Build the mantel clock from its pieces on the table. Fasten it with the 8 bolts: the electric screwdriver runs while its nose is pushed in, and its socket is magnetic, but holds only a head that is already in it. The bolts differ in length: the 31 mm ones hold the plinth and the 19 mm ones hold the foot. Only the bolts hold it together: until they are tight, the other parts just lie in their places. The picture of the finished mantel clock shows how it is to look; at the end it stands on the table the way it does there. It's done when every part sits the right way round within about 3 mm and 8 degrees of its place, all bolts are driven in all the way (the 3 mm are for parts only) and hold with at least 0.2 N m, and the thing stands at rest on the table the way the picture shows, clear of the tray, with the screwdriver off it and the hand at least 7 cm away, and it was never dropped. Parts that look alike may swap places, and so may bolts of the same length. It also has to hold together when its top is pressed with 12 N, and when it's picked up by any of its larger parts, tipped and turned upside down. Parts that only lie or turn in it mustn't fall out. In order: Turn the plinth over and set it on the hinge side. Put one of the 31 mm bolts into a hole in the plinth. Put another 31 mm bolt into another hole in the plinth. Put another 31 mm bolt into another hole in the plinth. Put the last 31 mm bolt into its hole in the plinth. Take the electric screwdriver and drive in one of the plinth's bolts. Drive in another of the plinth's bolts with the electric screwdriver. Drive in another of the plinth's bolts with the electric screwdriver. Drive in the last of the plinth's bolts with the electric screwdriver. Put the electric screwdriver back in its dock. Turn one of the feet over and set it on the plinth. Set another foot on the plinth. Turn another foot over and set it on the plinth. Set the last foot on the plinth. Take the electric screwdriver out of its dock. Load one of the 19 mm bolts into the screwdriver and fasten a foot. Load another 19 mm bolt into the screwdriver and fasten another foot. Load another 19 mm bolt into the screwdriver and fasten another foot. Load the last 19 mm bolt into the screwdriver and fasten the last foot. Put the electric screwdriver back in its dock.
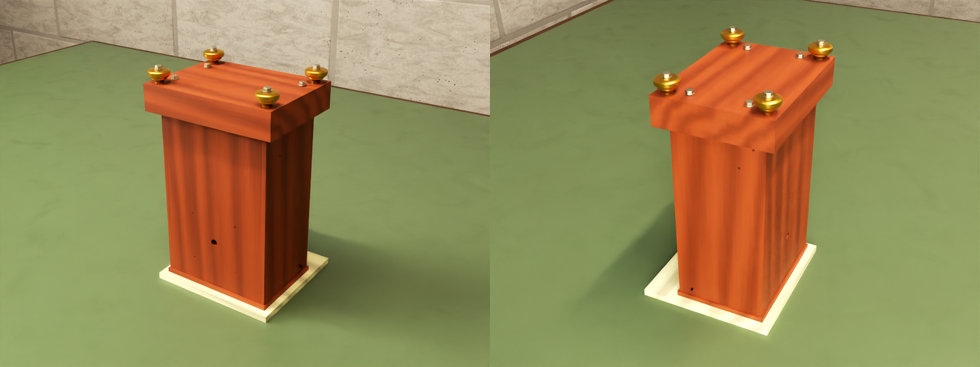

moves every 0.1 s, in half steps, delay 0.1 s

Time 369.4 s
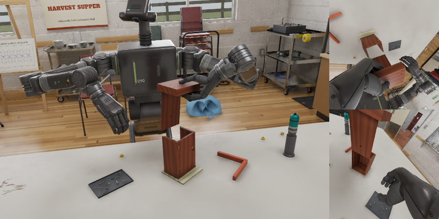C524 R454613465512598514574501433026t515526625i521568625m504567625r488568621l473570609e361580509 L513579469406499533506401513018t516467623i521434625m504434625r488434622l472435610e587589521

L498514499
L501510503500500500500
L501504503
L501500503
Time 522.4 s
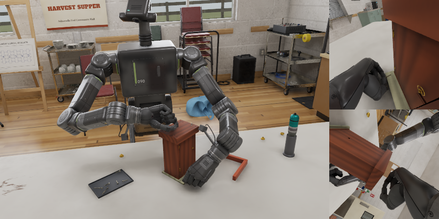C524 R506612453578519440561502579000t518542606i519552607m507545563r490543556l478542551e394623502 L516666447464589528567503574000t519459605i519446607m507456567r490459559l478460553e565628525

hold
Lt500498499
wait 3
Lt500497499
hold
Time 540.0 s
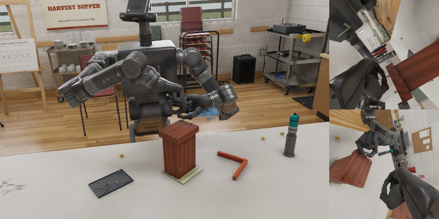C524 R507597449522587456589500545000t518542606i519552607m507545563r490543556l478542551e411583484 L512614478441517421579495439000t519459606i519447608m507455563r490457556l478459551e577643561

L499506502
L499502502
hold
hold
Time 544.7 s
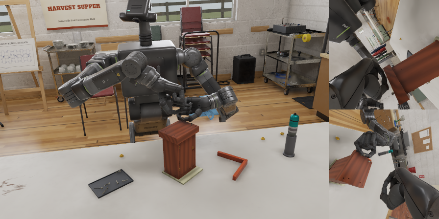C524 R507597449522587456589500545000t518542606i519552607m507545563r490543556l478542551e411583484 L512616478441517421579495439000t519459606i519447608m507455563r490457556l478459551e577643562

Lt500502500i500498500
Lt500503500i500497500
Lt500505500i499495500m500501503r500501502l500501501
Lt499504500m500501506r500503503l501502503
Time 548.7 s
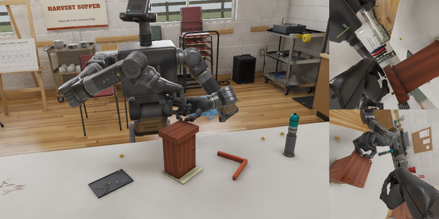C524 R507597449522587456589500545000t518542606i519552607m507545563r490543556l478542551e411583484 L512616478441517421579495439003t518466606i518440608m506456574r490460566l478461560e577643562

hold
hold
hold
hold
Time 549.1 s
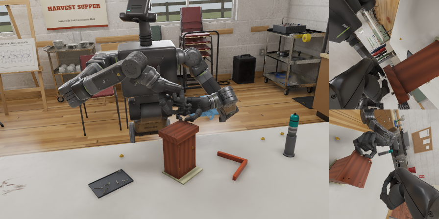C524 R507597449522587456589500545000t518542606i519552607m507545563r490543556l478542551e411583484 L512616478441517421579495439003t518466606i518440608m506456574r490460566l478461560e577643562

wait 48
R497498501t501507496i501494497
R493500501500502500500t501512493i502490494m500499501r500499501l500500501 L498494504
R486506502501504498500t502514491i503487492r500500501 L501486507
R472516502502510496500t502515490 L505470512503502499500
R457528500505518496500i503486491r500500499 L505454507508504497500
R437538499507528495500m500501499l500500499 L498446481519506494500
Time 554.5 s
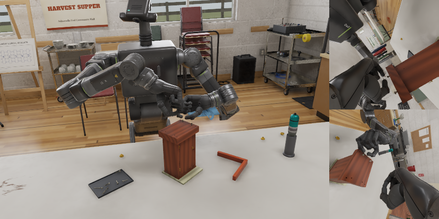C524 R504599448521587455591499542000t518542606i519552607m507544563r490543557l478542552e408585484 L513613479441518422579495439003t518466606i518440608m506456574r490460566l478461560e578642562

R421546496511540492500t502514491i503488492m500501498r499501498 L489444452531510489500
R415548495512548490500i503487492m500501499 L480448429542510479500
R414546497513552488500t502515490 L474454419549508471500
R418542498513554488500t501510493i502491494m500500502r500499502l500499501 L471460420550502465500
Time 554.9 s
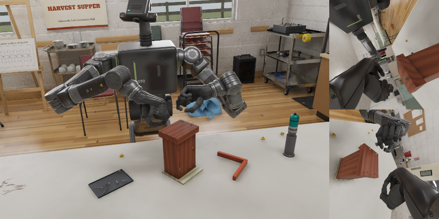C524 R489609447514589456599492515000t518542606i519552607m507545562r490544555l478542551e391592490 L511603471439540432575502434003t518466606i518440608m506456574r490460566l478461560e581629540

R422540498514556489500t500503497i500498498m500498507r501497506l501499503 L472462423546494463500
R426538500514556489500t500495500i500505500m499498510r501497508l501498507 L471464425540486462500
R428536499514556489500t500497500i500503501m499499505r500499505l501498505 L473466430532484465500
R428538499514556489500t500494501i499506501m500500502r500500502l500499502e456514538 L478470442521484472500
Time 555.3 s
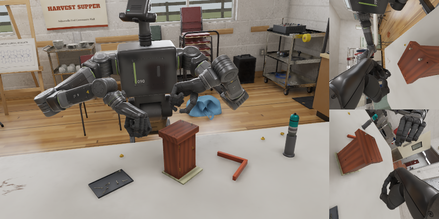C524 R472618447505592462595484473000t518542606i519553607m507543568r490541560l478540554e377598499 L506597454456575451578505438003t518466606i518440608m506456574r490460566l478461560e572605514

R429538498514556489500i499503500m500500502r500500502l500500502 L483478458513488484500
R431536498512556490500t500496500i499504500m500499503r500500502 L490486475506492492500
R430540500512556490500m500500502r500500502 L497490487
R429542498514556489500t500498500i500502500m500500502r500500502l500500501 L500494496498498499500
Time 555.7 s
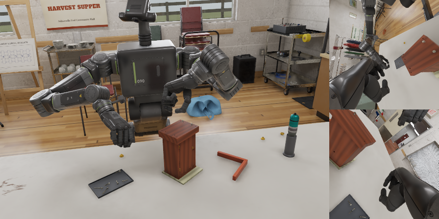C524 R454628446498596472570482431000t518536606i518559608m506543573r490541564l478540558e366603509 L503593443472586458584501445003t518466606i518440608m506456574r490460566l478461560e562591505

R428546497514556489500t500498500l500500501
R424550495514556489500i500501500 L501498503
R421556496514556489500
R427562494512552490500
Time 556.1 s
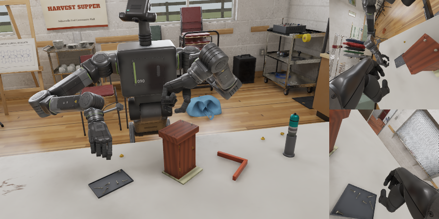C524 R440637446497598483540485409003t518534606i518560608m506543574r490541566l478540559e362605515 L503593443472586457584500446003t518466606i518440608m506456574r490460566l478461560e562591505

R437568495511546492500l501499501e489514521
R460570495510538494500
R482568495506530496500
R504554497504516497500
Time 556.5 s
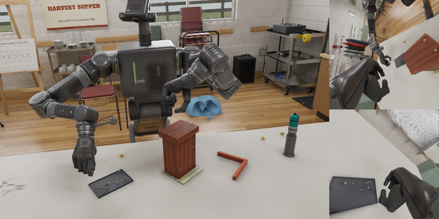C524 R426652444500600492505492400003t518533606i518560608m506543574r490541566l479539560e360609520 L502593443472586457584500446003t518466606i518440608m506456574r490460566l478461560e562591505

R514538498503506499500
R513522500500502500500
R511510501
hold
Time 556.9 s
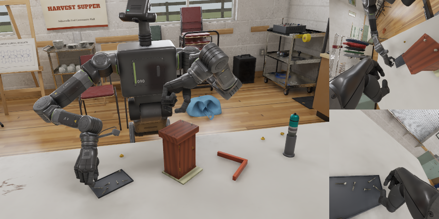C524 R428662443500600494497494400003t518533606i518560608m506543574r490541566l479539560e364614519 L503593443472586457584500446003t518466606i518440608m506456574r490460566l478461560e562591505

hold
hold
hold
hold
hold
hold
hold
hold
R501498503
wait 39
R504500502
R506502501
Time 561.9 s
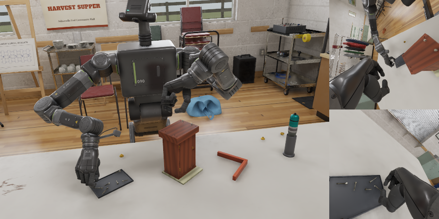C524 R428662443500600494497494400003t518533606i518560608m506543574r490541566l479539560e364614519 L503593443472586457584500446003t518466606i518440608m506456574r490460566l478461560e562591505

R513508500499502502500
R518514500
R515518501
R511516501
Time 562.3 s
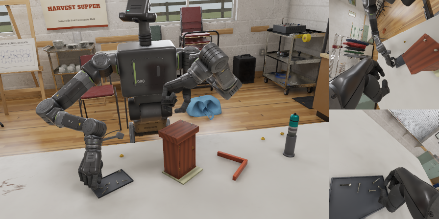C524 R431666443500600493496493400003t518533606i518560608m506543574r490541566l479539560e367617518 L503593443472586457584500446003t518466606i518440608m506456574r490460566l478461560e562591505

R506512501
R504506502
hold
hold
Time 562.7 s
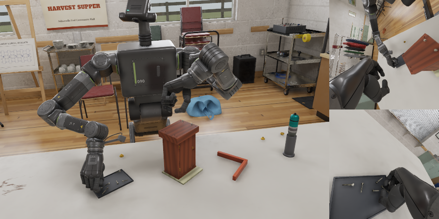C524 R432668443500600494496494400003t518533606i518560608m506543574r490541566l479539560e368618518 L503593443472586457584500446003t518466606i518440608m506456574r490460566l478461560e562591505

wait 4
R501500503
R501502503
hold
R502500501
hold
R500502500
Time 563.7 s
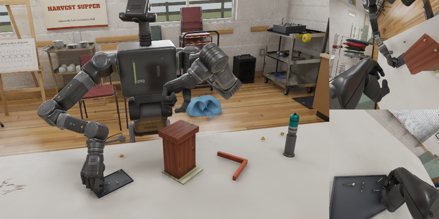C524 R432668443500600493496493400003t518533606i518560608m506543574r490541566l479539560e368618518 L503593443472586457584500446003t518466606i518440608m506456574r490460566l478461560e562591505

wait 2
R501502503t500502500i500497499m500500499r500500499l500500499
Rt501505499i501495498m500500497r500500497l500500497
Rt501506498i501494497l501500497
Rm500500497r500500497
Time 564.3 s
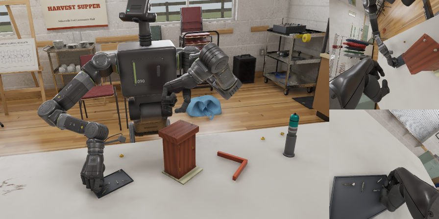C524 R432668443500600493496493400000t518537605i519557606m506543572r490541564l479539558e368619518 L503593443472586457584500446003t518466606i518440608m506456574r490460566l478461560e562591505

Rt500503499i500497499m500500497r500500497l501501497
R501500503t500500501i500500501m500500497
Rt500501500i500498500m500500497r500500497l500500498
R501502503i500499500m500500497r500500497l500500498
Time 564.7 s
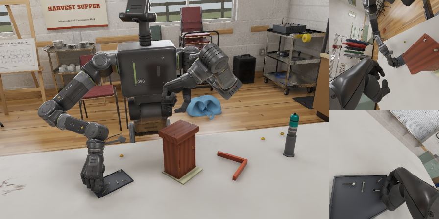C524 R432669443500600493496493400000t518540604i519554606m506543568r490540560l480539555e368619518 L503592443472586457584500446003t518466606i518440608m506456574r490460566l478461560e562591505

Rt500500501r500501498
Rt500501501m500501498l500501499
Ri500498500
Rt500502500r499501499l500501499
Ri501497499m500501499
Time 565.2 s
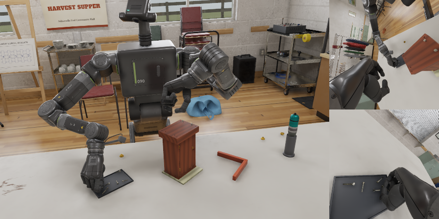C524 R432669443500600493496493400000t518540604i519554606m506544565r491541559l479540553e368619518 L503593443472586457584500446003t518466606i518440608m506456574r490460566l478461560e562591505

Rr499501498l500501499
Ri500498500r500501499
Rt500501500m500500501r500500501
Rm500499502l500500501
Rl500499502
Ri500499500r500500501
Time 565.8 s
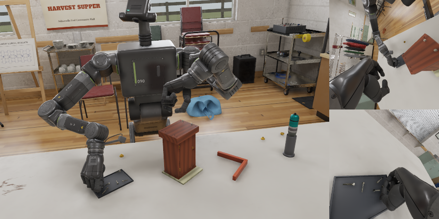C524 R432669443500600493496493400000t518540604i519554606m507544566r490542558l478541553e368619518 L503593443472586457584500446003t518466606i518440608m506456574r490460566l478461560e562591505

R499502502500502500500m500500501
hold
hold
hold
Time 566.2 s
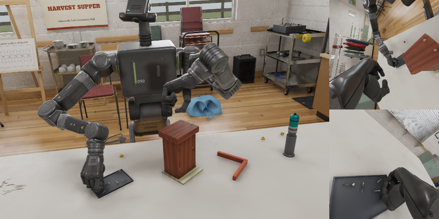C524 R432669443500600493496493400000t518540604i519554606m507544567r490542559l478540554e368619518 L503593443472586457584500446003t518466606i518440608m506456574r490460566l478461560e562591505

hold
hold
Ri500498500
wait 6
R501502503
R501500503
R501494503t500501500
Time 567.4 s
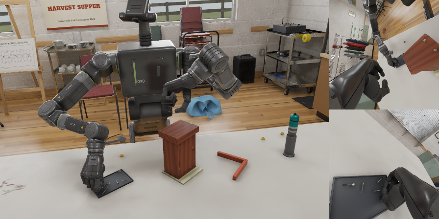C524 R432669443500600493496493400000t518540604i519554606m507544567r490542559l478540554e368619518 L503593443472586457584500446003t518466606i518440608m506456574r490460566l478461560e562591505

R501484503
R502478501t500502500i500497499
R502480501t500503499m500500499
R499486502t501504499i501496498r500500499l501501499
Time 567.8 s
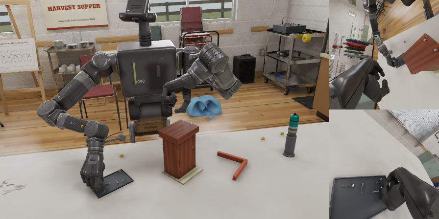C524 R432666443500600493496493400000t518540605i519553607m507544567r490542559l478540554e368618518 L503593443472586457584500446003t518466606i518440608m506456574r490460566l478461560e562591505

Rt501505498i501495497m500501498r500501498l500501498
Rm500501498
R502498501m500501498r500501498l500501498
Rm500500498
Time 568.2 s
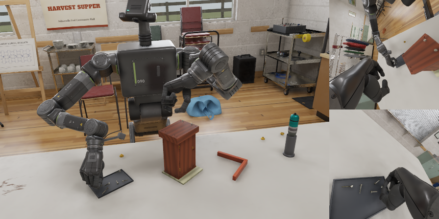C524 R431665443500600493496493400000t518540605i519553607m507545565r490543558l478541552e367618518 L503593443472586457584500446003t518466606i518440608m506456574r490460566l478461560e562591505

hold
hold
Rr500500499
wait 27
Rt500505498
hold
hold
hold
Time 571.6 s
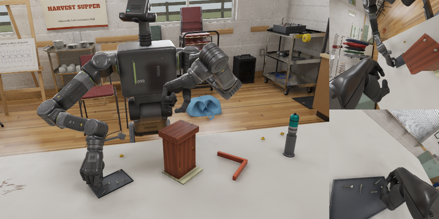C524 R432665443500600493496493400000t518541605i519553607m507545563r490543556l478542551e367618518 L503593443472586457584500446003t518466606i518440608m506456574r490460566l478461560e562591505

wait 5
R501496503
R501492503
R501488503
R501480507498502499500
R499476515498506499500i501494496
